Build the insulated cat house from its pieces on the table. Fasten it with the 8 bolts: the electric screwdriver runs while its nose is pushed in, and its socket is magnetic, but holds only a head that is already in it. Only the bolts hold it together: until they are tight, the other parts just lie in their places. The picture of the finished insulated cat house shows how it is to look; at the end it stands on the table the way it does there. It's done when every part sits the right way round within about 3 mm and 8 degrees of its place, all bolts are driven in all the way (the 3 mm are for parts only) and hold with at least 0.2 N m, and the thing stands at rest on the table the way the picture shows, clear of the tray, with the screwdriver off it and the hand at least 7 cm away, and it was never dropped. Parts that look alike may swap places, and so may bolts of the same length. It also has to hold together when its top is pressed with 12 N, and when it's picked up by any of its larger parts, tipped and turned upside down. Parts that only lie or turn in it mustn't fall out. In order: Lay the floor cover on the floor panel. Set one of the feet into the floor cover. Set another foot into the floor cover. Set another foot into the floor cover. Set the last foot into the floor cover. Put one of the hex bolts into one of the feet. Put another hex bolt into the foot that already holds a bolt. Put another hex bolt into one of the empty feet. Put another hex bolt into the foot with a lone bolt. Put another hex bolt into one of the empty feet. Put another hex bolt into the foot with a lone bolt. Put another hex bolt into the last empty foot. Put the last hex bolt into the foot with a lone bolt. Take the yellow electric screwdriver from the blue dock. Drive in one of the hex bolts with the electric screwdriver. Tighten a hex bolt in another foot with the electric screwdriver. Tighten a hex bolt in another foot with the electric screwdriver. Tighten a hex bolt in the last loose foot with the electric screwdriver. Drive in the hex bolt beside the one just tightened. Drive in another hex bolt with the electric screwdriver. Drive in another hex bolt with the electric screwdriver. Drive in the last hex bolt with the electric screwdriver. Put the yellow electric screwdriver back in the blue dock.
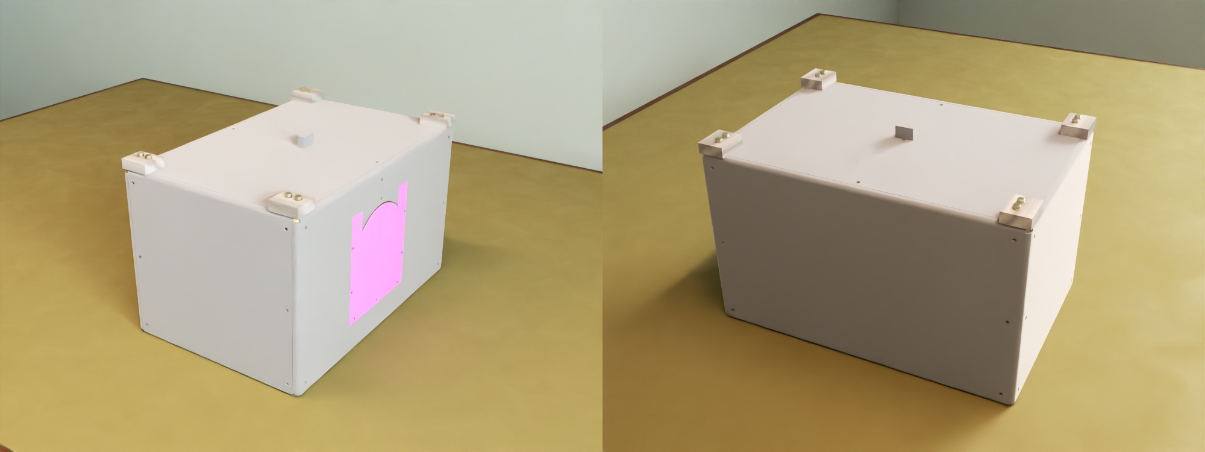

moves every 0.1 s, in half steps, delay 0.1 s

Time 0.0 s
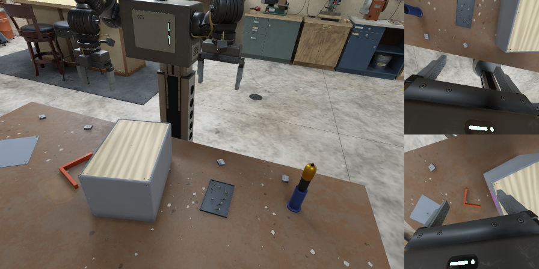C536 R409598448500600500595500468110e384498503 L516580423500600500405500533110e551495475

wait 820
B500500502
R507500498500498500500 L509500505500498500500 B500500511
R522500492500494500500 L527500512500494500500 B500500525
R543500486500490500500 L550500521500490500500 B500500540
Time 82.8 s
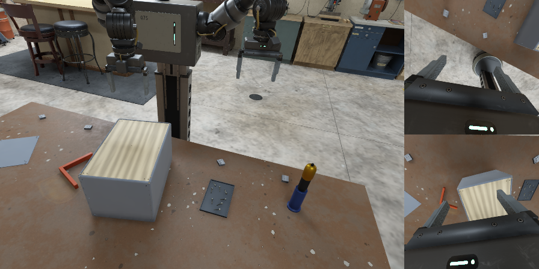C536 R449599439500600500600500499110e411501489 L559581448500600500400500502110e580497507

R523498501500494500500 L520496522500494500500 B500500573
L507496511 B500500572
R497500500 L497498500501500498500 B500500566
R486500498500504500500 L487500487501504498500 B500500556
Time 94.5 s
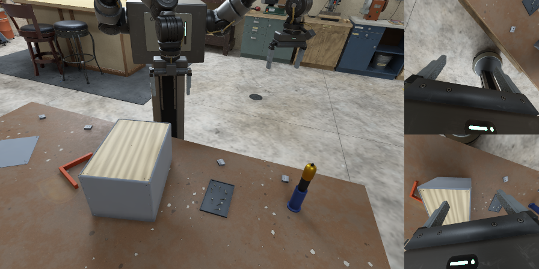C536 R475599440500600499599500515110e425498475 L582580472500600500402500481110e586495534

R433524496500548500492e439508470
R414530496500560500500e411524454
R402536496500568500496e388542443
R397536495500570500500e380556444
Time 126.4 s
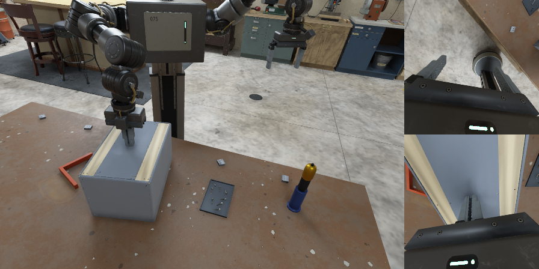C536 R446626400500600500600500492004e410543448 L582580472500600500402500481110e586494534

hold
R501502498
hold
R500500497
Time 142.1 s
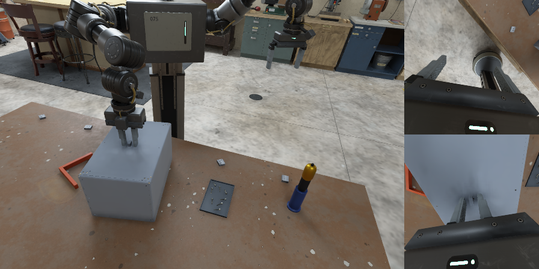C536 R446625400500600499600500492034e409542448 L582580472500600500402500481110e586494534

R495472503
R482476509500494500500e472472503
R466484516500488500503
R443490525500480500500
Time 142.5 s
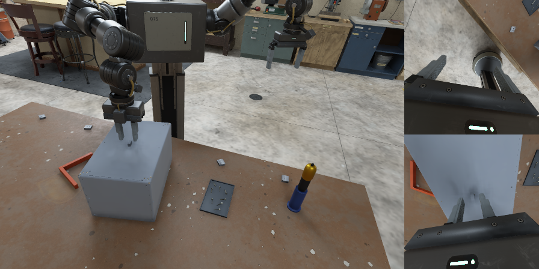C536 R443620401500600499600500495038e404537449 L582581472500600500402500481110e586494534

R424494535500474500500
R410496542500468500500
R403498547500464500500
R399498549501464498500e387482526
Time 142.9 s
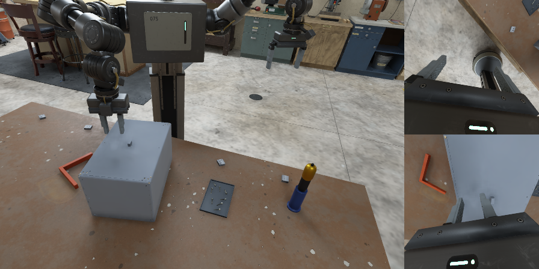C536 R427619409500600499599500515038e381534451 L581580472500600500402500481110e586494534

R398498548503464500504
R398498548502464501500
R398500548502464501505
R404506550502464501500
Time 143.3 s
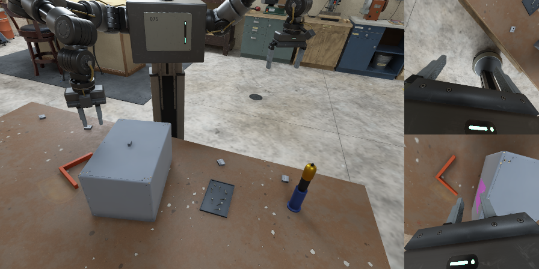C536 R406618419500600499591500540043e359531458 L582580472500600500402500481110e586494534

R412512552500464500500
R425526562500462500500e420508546
R440536569502464501500
R453548575502464501500
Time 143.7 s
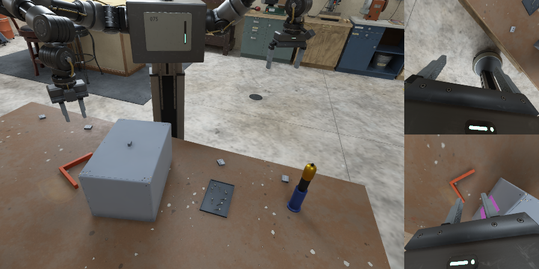C536 R389622430500600499578501563043e342533468 L581580472500600500402500481110e586494534

R465560580500464500504
R469566584500464500500
R470566587502464501505
R472566586503464500500e460538529
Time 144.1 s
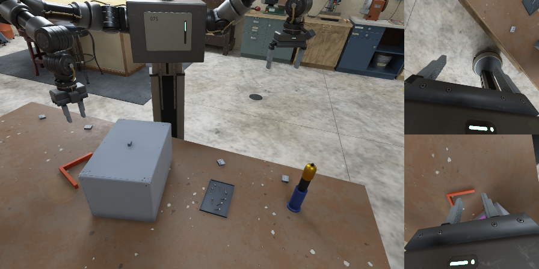C536 R381634447500600499559501581048e331542474 L581580472500600500402500481110e586494534

R474566588501464498500e459552534
R474566588500464500500
R472566586500464500503
R472568586500462500500e461562543
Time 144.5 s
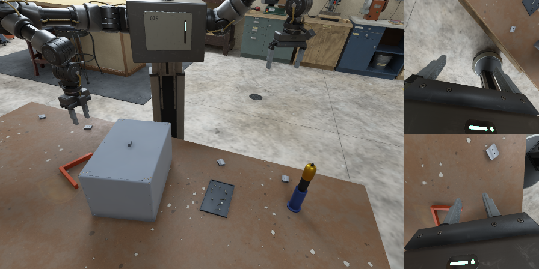C536 R376648465500600500535500593051e323552481 L582580472500600500402500481110e587494534

R474566585500464500500e462566549
R476558576500468500500
R479548563500472500500
R484538547500480500500e482530532
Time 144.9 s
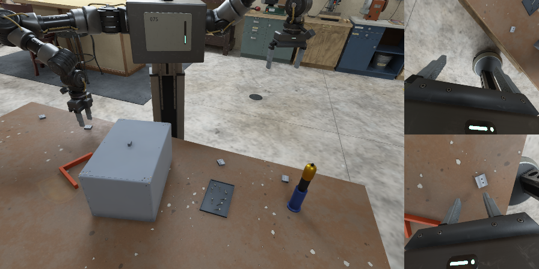C536 R370661481500600500511500599051e317563490 L581580472500600500402500481110e586494534

R490524531500488500500
R494512516500494500500
hold
R500500503
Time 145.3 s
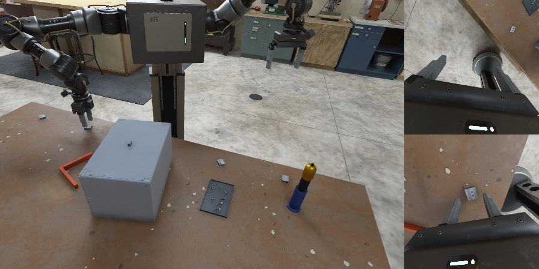C536 R368666487500600499503501600051e315566493 L581580472500600500402500481110e586495534

hold
hold
hold
hold
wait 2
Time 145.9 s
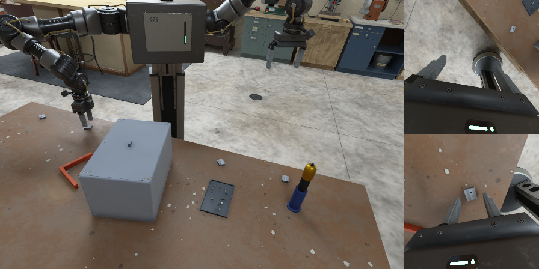C536 R368666487500600500503500600051e315566493 L581580472500600500402500481110e586495534

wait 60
R500500500500500500495
R498504499500498500500
R497512497500496500493
R496520499500494500493
R496528499500494500500
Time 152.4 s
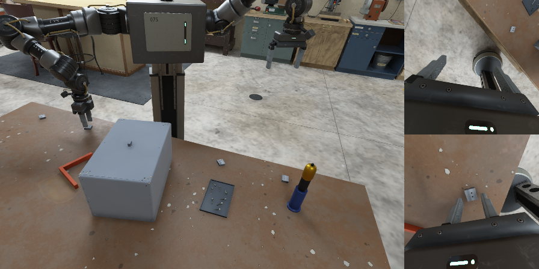C536 R368667487500600500501500600039e315567493 L582580472500600500402500481110e586495534

R496526499
R498518499
R500508500
hold
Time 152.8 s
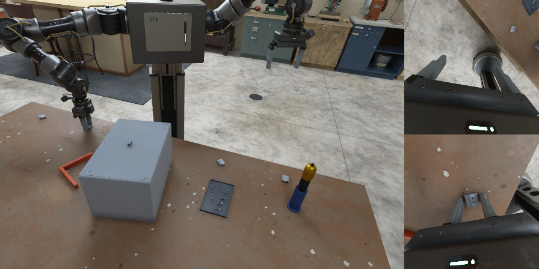C536 R367672487500600500499500600039e316569493 L581580472500600500402500481110e586495534

R500500500
R500500500500500500493
hold
hold
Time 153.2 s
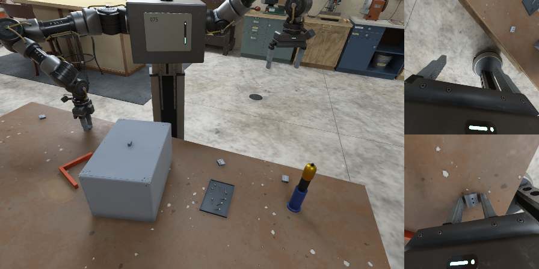C536 R367672487500600500499500600032e316569493 L581580472500600500402500481110e586495534

R500500500500500500493
hold
R500500500500500500493
hold
